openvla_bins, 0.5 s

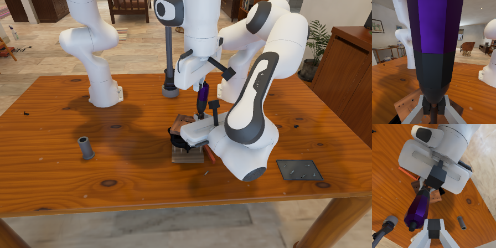R 37 -116 666, -1 78 63, -56 52 -65, 0. L 50 -27 768, -47 -58 66, 88 -27 39, 11. Camera 669, 1 -78 -63

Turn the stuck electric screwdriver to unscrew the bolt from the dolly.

134 129 128 128 128 128 0 129 127 128 128 82 91 0
